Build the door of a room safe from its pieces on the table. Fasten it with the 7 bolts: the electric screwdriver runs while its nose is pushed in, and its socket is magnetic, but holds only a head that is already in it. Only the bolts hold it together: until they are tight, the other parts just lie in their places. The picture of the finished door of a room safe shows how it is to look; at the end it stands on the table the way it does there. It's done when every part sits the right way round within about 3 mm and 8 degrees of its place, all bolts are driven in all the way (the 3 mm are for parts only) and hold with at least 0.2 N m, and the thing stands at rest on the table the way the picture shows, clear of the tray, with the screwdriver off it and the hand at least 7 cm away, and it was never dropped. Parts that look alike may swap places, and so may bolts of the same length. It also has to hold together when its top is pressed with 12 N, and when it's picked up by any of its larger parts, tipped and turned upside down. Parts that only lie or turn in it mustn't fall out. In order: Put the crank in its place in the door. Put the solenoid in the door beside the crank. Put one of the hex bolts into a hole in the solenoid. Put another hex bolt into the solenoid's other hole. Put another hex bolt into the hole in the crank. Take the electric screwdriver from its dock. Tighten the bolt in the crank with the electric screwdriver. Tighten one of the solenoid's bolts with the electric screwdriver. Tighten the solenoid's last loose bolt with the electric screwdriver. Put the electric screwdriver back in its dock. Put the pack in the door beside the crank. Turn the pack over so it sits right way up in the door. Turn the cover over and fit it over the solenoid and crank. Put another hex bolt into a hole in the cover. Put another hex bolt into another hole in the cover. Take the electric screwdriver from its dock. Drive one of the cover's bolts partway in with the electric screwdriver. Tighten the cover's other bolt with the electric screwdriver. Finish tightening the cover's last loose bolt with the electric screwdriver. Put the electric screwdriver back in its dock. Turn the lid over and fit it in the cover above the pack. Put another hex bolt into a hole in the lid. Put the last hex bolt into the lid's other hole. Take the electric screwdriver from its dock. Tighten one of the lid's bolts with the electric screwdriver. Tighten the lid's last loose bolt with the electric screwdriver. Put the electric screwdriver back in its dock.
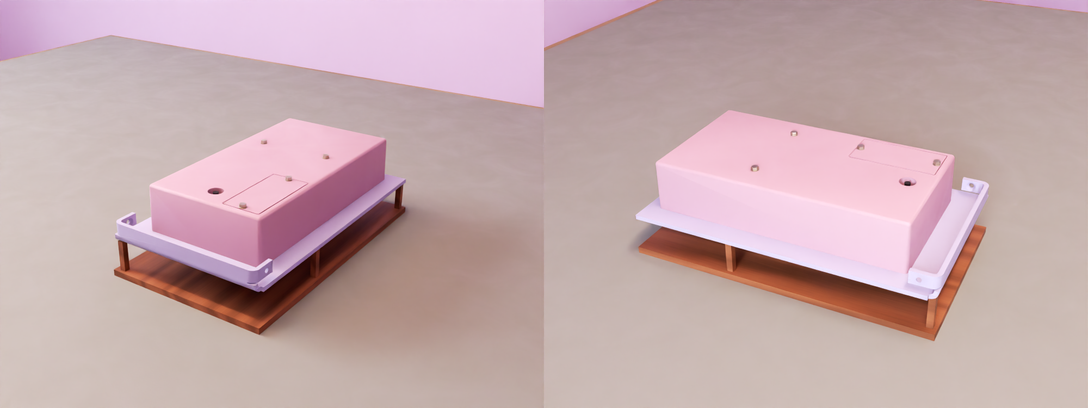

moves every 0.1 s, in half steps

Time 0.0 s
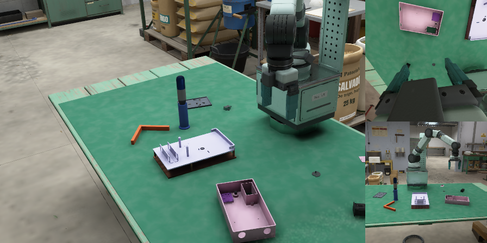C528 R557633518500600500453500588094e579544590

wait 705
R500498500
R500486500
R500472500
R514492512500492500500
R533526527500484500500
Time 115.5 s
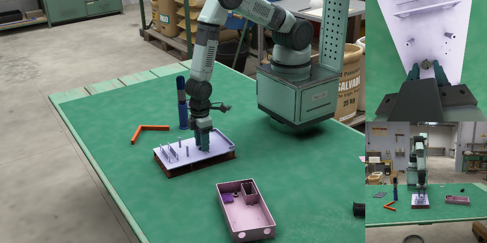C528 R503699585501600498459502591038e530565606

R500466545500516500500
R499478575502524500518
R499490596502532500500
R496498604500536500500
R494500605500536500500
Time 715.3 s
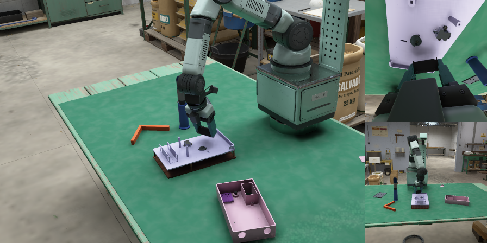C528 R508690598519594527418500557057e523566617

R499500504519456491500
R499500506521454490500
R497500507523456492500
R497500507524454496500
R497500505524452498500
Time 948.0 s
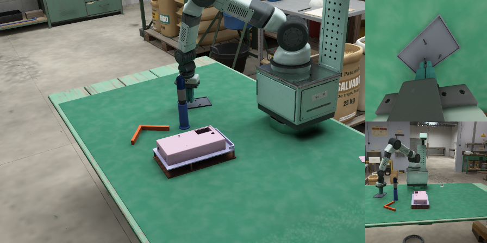C528 R493702697503600508595500468006e516573663

R500408500
R500402500
R500398500
R498396502
R497394494498500500500
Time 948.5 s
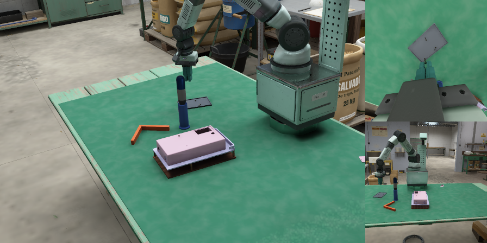C528 R493674698502600508595500469006e527555655

R497396484496500501500
R494406465490498502500
R487416437483498505500
R483430416479496506500
R481442404475496507500
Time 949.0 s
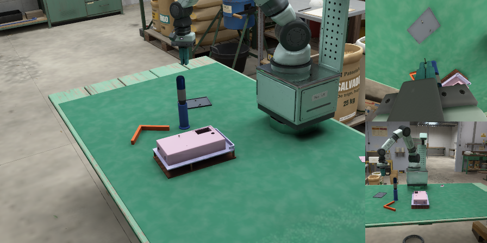C528 R490651682498600495596500471006e541541649

R478450398471496507500
R478454398471496509500
R479458396469496510500
R483464395467496508500
R485472395465496508500
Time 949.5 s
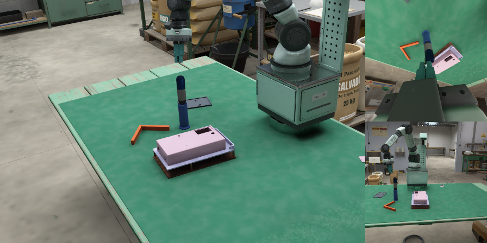C528 R485640654491594467597500474006e549536648

R489480394463498511500
R492490396463498511500
R493496394463496509500
R495500391461496509500
R497502395461496509500
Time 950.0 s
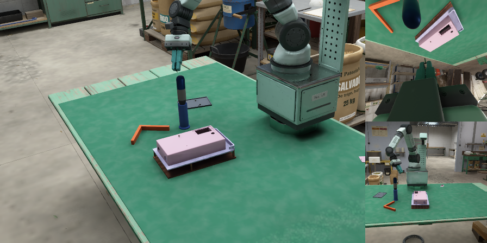C528 R483638626485577437597500477006e549536648

R502506396465496508500
R507516393467496508500
R512526394469498508500
R514534396470498505500
R517538400472498505500
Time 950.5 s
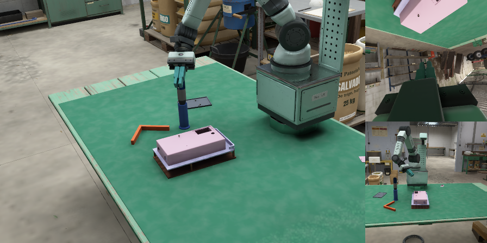C528 R485643597484554418598500481006e540542647

R516540398472496505500
R515544404475496507500
R516552410476498504500
R514568428480498504500
R508584452486498502500
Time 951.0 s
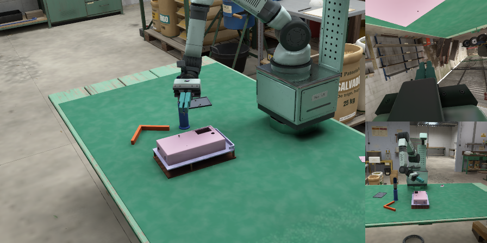C528 R489655576484537408599500483006e524558643

R504592475
R501586494
R498574502
R498564502
R500548500500500500500
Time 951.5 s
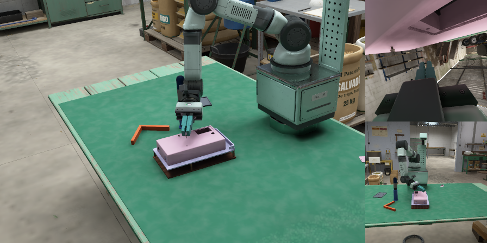C528 R489678573485534407599500484006e512577641

R500536500
R500522500
hold
hold
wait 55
R500502500
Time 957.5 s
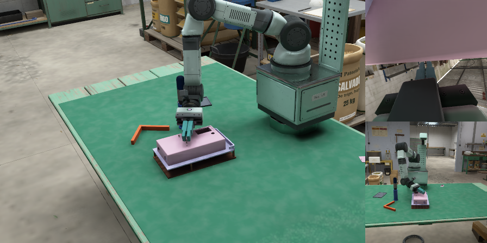C528 R489682573485534407599500484006e510582641

R500504500500500502500
R500508498
R502508498500500502500
R502508498
R500504500
